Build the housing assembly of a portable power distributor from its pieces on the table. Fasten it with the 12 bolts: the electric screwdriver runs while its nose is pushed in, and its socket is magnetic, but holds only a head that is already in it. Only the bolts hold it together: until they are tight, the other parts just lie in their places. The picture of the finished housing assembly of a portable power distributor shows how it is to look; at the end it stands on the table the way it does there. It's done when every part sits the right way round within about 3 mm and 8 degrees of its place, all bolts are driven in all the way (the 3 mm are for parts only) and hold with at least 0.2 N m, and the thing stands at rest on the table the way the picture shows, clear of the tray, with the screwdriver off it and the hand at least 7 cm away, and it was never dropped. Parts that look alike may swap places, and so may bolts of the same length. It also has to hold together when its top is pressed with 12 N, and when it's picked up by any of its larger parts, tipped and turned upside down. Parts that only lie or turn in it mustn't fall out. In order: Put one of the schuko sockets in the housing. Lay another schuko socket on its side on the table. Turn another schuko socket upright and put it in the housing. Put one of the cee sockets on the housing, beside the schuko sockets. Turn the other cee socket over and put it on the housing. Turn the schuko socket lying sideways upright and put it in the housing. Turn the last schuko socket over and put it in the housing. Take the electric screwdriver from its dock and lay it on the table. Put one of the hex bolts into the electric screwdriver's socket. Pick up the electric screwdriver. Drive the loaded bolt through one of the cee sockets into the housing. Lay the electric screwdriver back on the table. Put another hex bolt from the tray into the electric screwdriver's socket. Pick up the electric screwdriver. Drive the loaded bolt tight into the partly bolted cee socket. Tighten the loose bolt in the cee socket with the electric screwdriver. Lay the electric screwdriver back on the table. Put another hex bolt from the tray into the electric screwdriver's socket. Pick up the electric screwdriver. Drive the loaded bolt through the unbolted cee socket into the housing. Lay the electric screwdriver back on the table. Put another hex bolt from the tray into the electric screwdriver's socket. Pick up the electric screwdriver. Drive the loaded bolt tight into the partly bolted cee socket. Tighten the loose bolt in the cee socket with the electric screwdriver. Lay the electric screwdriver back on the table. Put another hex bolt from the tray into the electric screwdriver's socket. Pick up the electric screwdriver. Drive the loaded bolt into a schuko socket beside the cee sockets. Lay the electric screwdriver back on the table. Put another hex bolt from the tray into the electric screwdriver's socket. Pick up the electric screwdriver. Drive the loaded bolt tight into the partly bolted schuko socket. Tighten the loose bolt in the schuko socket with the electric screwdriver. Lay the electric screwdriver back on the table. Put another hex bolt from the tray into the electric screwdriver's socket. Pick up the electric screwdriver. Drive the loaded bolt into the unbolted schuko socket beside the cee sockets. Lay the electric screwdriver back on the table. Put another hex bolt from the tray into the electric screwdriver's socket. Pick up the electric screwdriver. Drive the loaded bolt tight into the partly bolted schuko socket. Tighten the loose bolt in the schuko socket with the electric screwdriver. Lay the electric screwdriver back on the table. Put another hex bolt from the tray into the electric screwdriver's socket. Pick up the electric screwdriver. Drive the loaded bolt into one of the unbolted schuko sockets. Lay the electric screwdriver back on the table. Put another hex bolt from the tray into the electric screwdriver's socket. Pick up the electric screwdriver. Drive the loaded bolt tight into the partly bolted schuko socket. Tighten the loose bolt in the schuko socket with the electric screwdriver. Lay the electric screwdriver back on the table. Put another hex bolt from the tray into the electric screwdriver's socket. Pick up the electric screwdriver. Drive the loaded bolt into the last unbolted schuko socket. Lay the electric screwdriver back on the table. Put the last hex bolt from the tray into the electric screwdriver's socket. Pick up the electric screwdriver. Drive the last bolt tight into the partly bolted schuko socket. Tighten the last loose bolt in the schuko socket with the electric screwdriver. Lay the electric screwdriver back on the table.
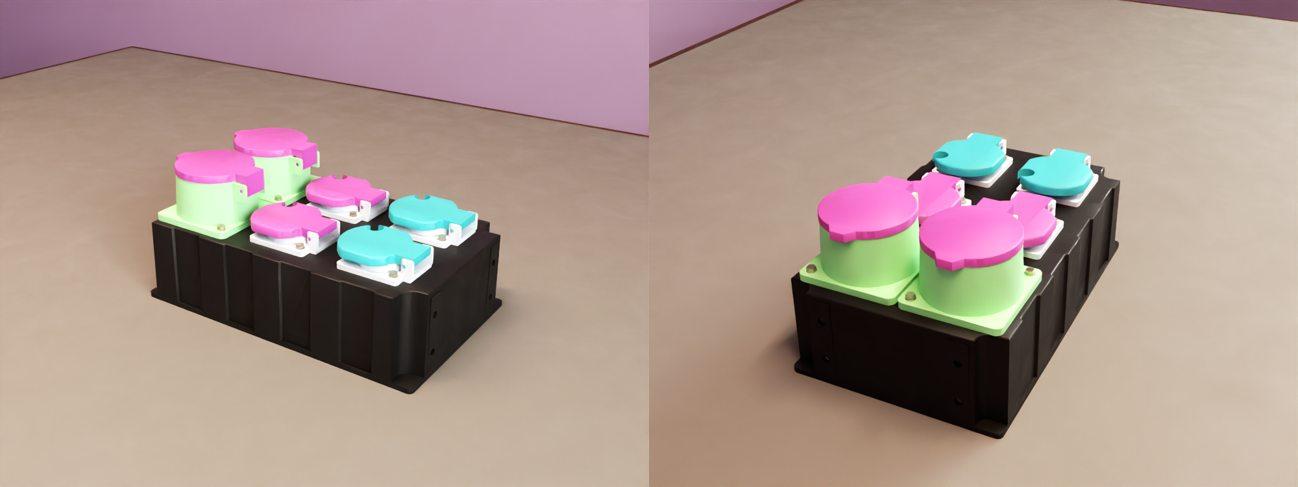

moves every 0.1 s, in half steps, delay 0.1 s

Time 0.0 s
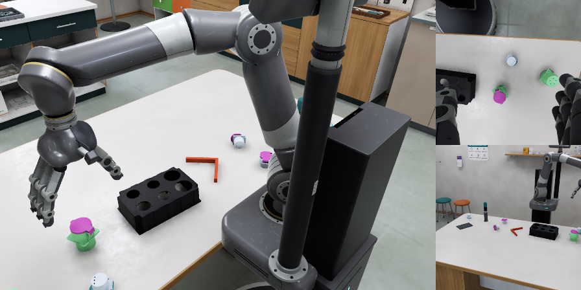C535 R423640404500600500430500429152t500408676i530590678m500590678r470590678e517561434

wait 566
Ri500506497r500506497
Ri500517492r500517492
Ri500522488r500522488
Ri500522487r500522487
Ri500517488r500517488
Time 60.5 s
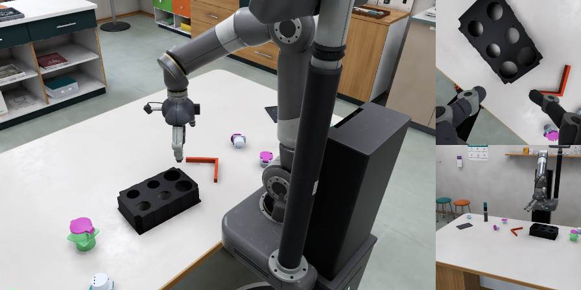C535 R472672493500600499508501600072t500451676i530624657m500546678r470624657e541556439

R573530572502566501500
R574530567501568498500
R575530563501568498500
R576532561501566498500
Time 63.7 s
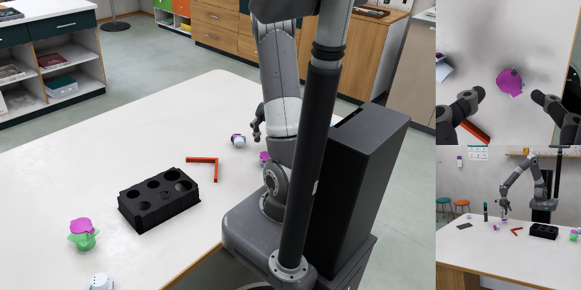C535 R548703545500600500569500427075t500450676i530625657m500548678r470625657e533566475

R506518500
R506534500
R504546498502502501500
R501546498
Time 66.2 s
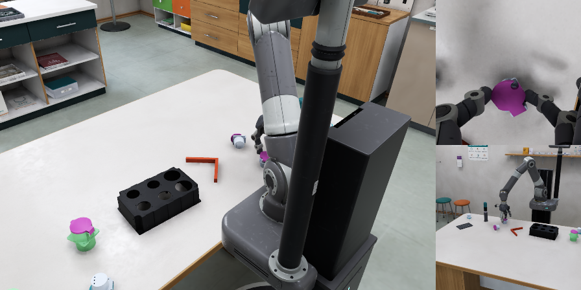C535 R549717545500600500567500426050t500462676i530610669m500535678r470610669e531571484

Ri500495503m500480495r500495503
Rt500514497i500496502m500479495r500496502
Ri500495503r500495503
hold
Ri500496502r500496502
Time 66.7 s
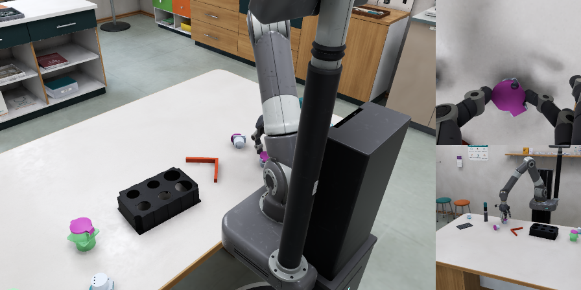C535 R549717545500600500567500426050t500462676i530602673m500535678r470602673e531571484

R500494500500498500500
R500484497500496500500
R494476495500486500500i500498501r500498501
R486470491500476500500
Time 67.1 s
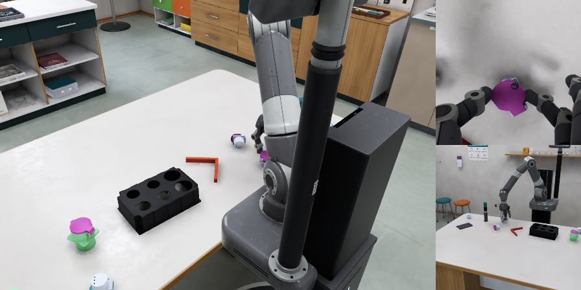C535 R549715545500600500569500427050t500462676i530598675m500535678r470598675e531571483

R477472484502460501500t500513497i500498501r500498501
R470474477502446504500
R463478472500436503500
R460484469500432503500i500499500r500499500
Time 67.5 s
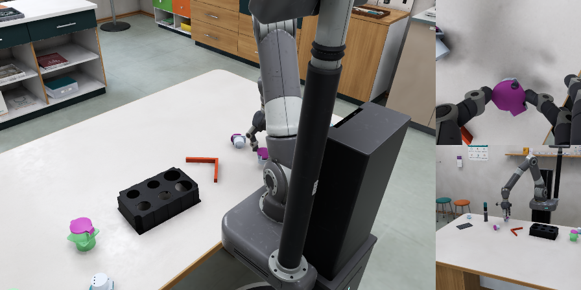C535 R545709541498600501587502450050t500462676i530597676m500535678r470597676e534566476

R458488470500430503500
R459486471499428504500i500499500r500499500
R460486469499428504500i500499500r500499500
R460486469499430504500
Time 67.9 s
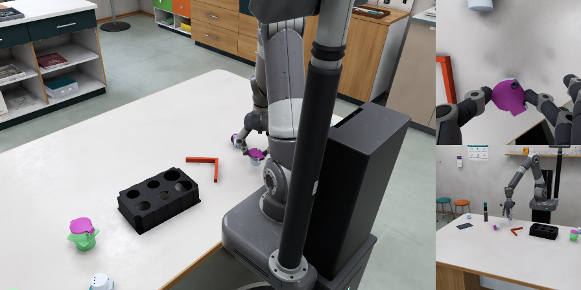C535 R535706535496600500600504503050t500462676i530595676m500535678r470595676e537563469

R461486472497430503500
R461486472497428503500
R461488472496428505500
R462488471495430503500
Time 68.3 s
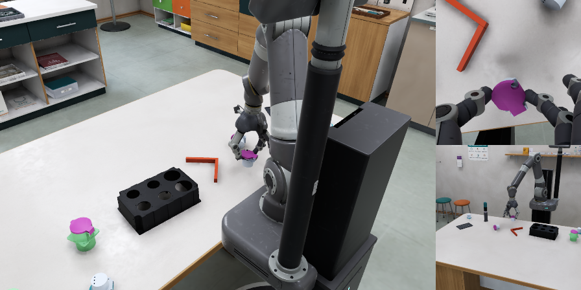C535 R527703528495600497584506555050t500462676i530594676m500535678r470594676e538561464

R463486472496430502500
R462484471496428502500
R460486469496428502500
R459488474496430502500
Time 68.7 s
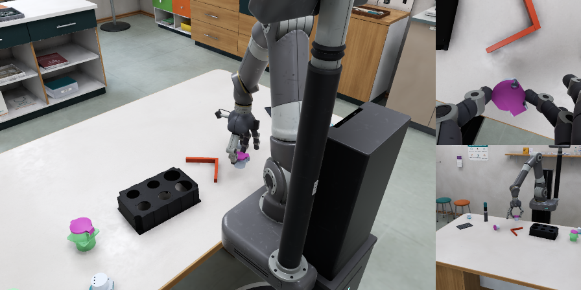C535 R518700521497600491542509590050t500462676i530594676m500535678r470594676e538560461

R458488472496430502500
R456486471494428500500
R456486471496428499500
R456488471496428499500
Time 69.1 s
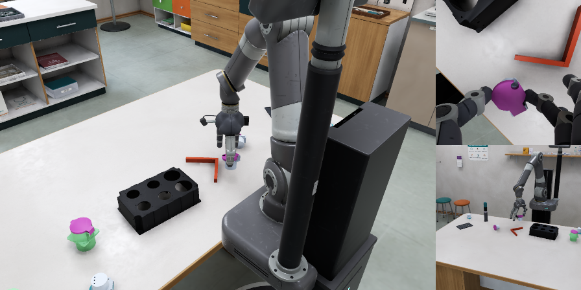C535 R509697515502599488489512599050t500462676i530595676m500535678r470594676e537560458

R460490469496430499500
R460490469497430497500
R458492470497430497500
R455492470497428497500
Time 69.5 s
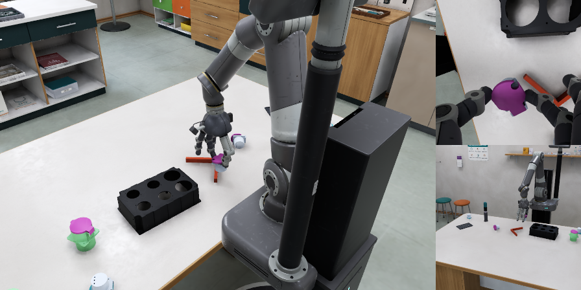C535 R499694507511599489434515573050t500462676i530595676m500535678r470594676e534559456

R456496468497428497500
R456498468498430499500
R459500468500430497500
R460500467500430497500
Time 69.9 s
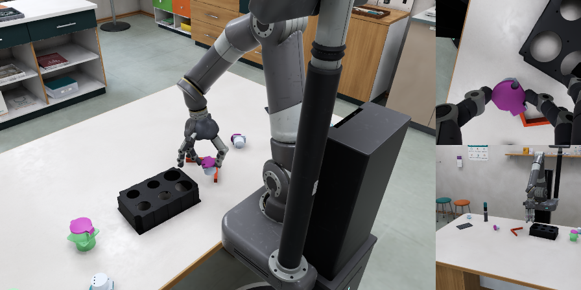C535 R489694501517598495405517527050t500462676i530595676m500535678r470594676e532559454

R459500465500430497500
R460500467500430497500
R459500468500430497500
R459500468503428497500
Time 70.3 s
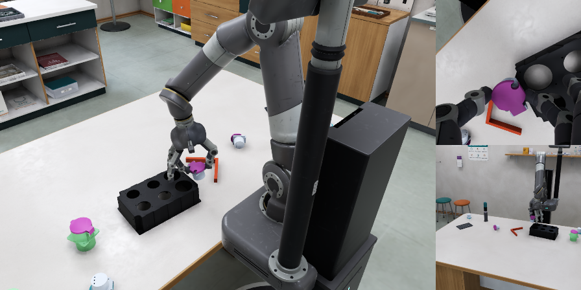C535 R482694494519598504404520480050t500462676i530595676m500535678r470594676e530559452

R459500468503428497500
R460498469501430498500
R460498469501430498500
R460496469503428500500
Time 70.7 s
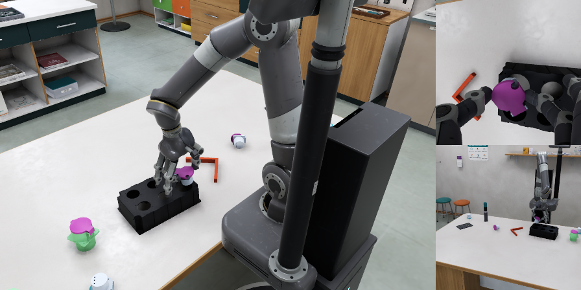C535 R473694488516597515429522433050t500462676i530595676m500535678r470594676e528559450

R460496467503428500500
R463496469503430500500
R467496475503438500500
R471496478503448500500
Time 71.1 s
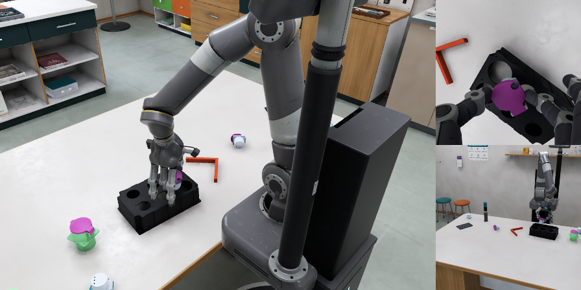C535 R464693481506597524475525406050t500462676i530595676m500535678r470594676e529558446

R480498483503460500500
R488498490502474501500
R494498495500488503500m500478494
hold
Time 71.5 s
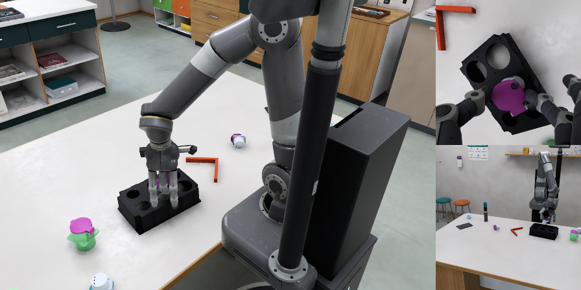C535 R459693477498596526506527404050t500462676i530595676m500535678r470594676e530558444

R500500500500500500500
hold
hold
hold
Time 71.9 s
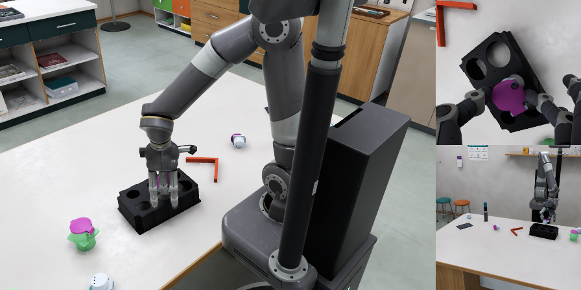C535 R459693477498596526507527404050t500462676i530595676m500535678r470594676e530558444

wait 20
R500502500498498499500
R500512500496498502500
R500520500493498502500
R500520500
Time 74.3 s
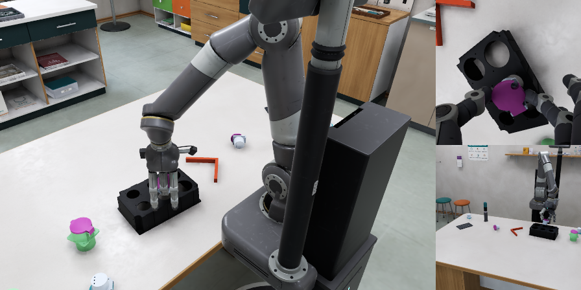C535 R459695477497597524508525403050t500462676i530595676m500535678r470594676e530558445

R498516499e493504518
R501510498499500502500
R502502501
hold
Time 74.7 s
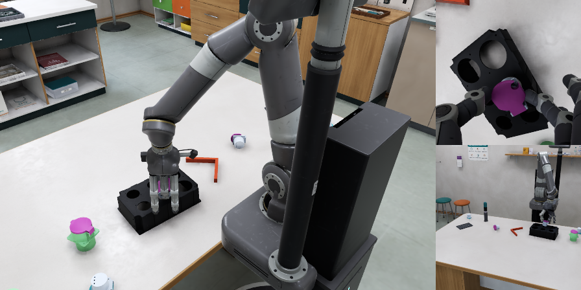C535 R459698477496597523508523403050t500462676i530595676m500535678r470594676e528559448

hold
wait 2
R500500500
R500504500
R500506500
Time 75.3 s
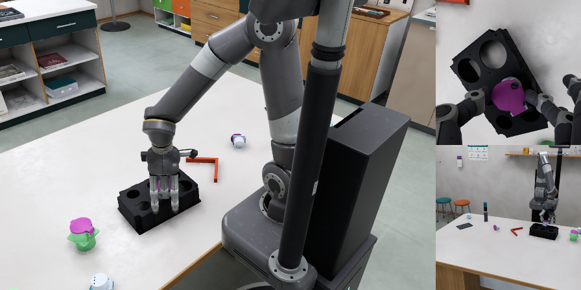C535 R459697477496597523508523403050t500462676i530595676m500535678r470594676e528559448

R500508500
R501506498
R501502496
R501500496
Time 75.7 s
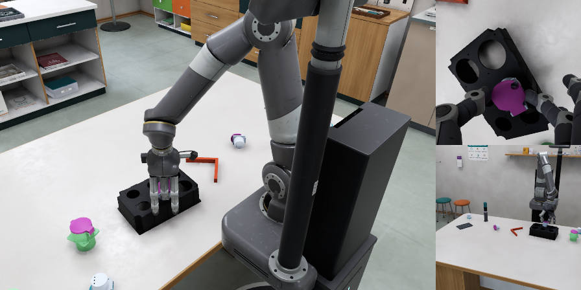C535 R458699477496597523508523403050t500462676i530595676m500535678r470594676e527559449

R501500496497500500500
R503500500493500499500
R502502504486500498500m500479494
R500504506483500499500
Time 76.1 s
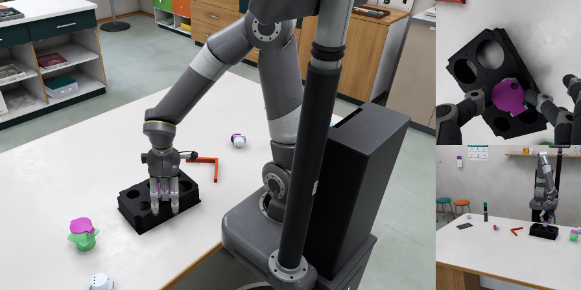C535 R459699476496598520508521402049t500462676i530595676m500535678r470594676e528559449

R499504507483500499500
R499504507483500499500
R499504507481500497500
R501506508483500499500
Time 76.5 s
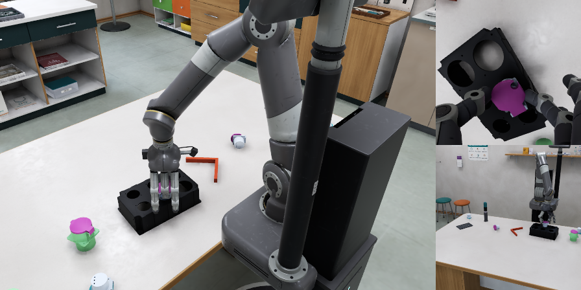C535 R459700478497600508508508401049t500462676i530595676m500535678r470594676e527560454

R499508507487500500500
R499508504492500501500
R500508503494500500500
R500506503
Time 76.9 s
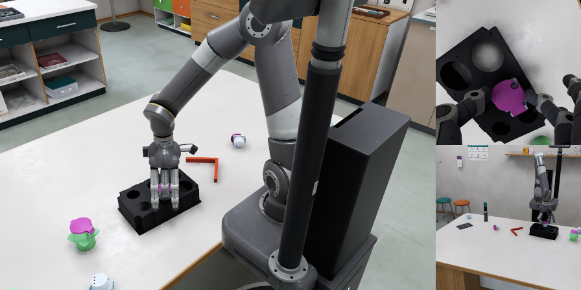C535 R459702479498600497508498400050t500462676i530594676m500535678r470594676e526562461

hold
hold
hold
hold
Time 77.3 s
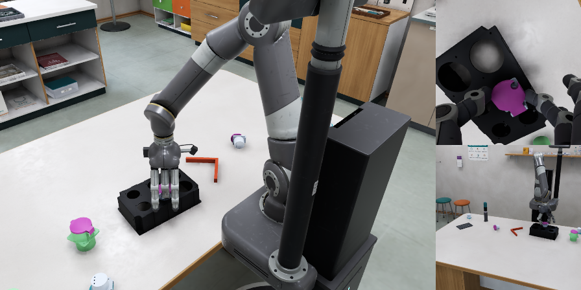C535 R459702479498600497508497400050t500462676i530595676m500535678r470594676e526562462

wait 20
R500502500501500498500
R500508500501500496500
R500514500502502494500
R500520500
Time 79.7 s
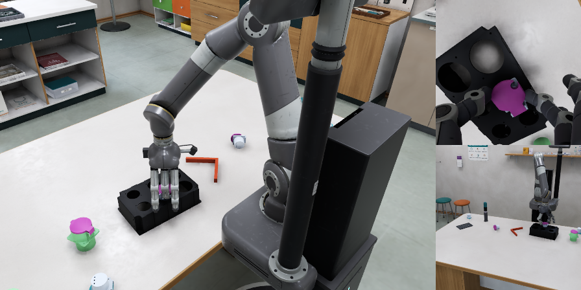C535 R458703479500600497508497400050t500462676i530594676m500535678r470594676e524563463

R501520498
R501514498
hold
R500508500
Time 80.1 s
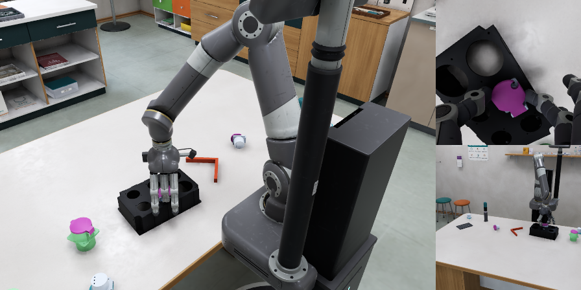C535 R458706479501600498507498400049t500463675i530595676m500535678r470594676e522564464

hold
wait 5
Rt500511498m500480495
R500506500t500505499m500491498
R500504500t500499500m500501500
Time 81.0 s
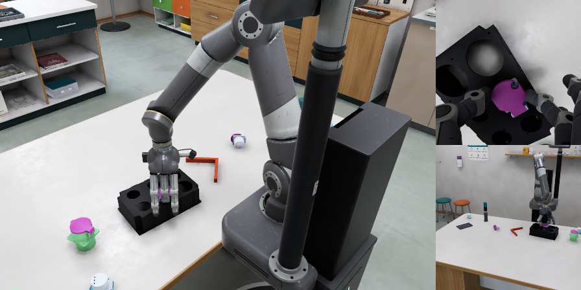C535 R458706479501600499507499400050t500463675i530595676m500535678r470594676e522564464

Rt500498500m500502500
Rt500497500m500502500
R500498500t500495500m500503500
R500490500t500494501i500511494m500504500r500511494
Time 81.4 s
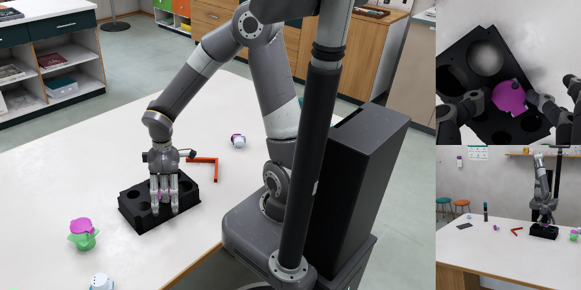C535 R458706479501600499507499400054t500461675i530595676m500538678r470594676e522564464

R501472498t500495501i500517491r500517491
R503456497t500497500i500517490r500517490
R504452498t500499500i500515490r500515490
R504458501i500513491r500513491
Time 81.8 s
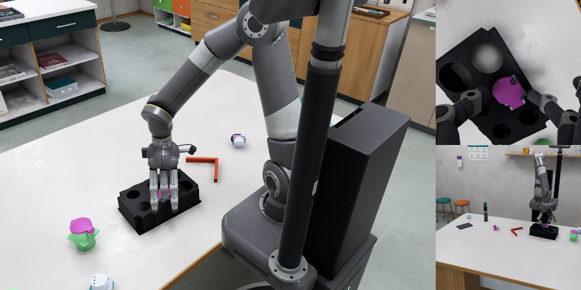C535 R459701479501600498507498400062t500456676i530609668m500541678r470609668e526562460

R502472501i500510493r500510493
Ri500506495r500506495
Rr500503497
Ri500502498
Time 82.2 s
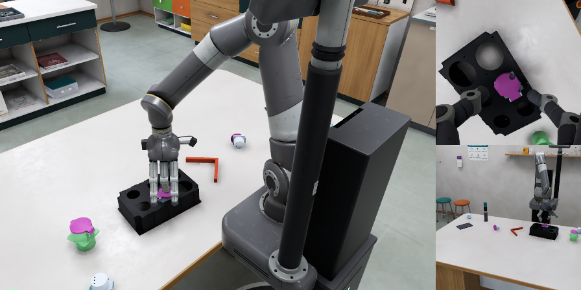C535 R459694479501600498507498400063t500456676i530622659m500542678r470622659e529560456

Ri500504496r500504496
hold
hold
Ri500503497r500503497
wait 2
Ri500503497
Rr500503497
hold
Ri500503497
Rr500503497
Ri500503497
Ri500503497r500503497
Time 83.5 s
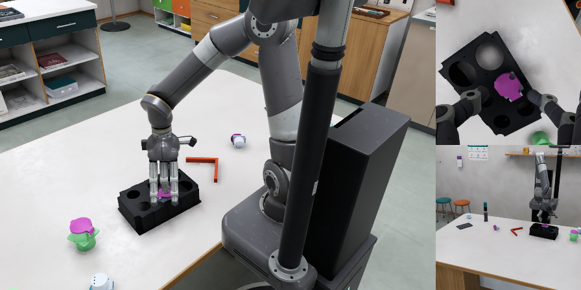C535 R459695479501600498507498400063t500456676i530618663m500542678r470618663e529560456

Ri500506494r500506494
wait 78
R497500497500502497500t500501500m500499500
R492500488500508494500
R482502475498518490500
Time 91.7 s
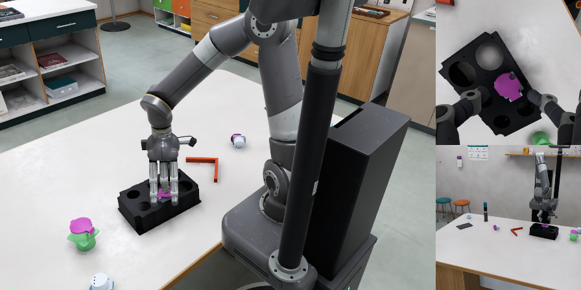C535 R459695479502600498507498400063t500456676i530619662m500542678r470619662e528561457

R470504454497528482500
R457504436492540475500
R447504419487552468500
R445504413484558466500
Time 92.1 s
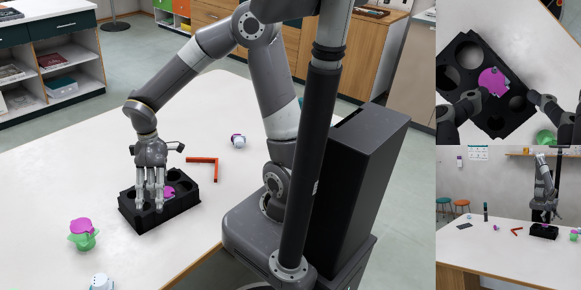C535 R452695467516598491479495402061t500456676i530619662m500541678r470619662e514567463

R442506410481560466500
R442506410477562468500
R444508411472562471500
R447510411467562477500
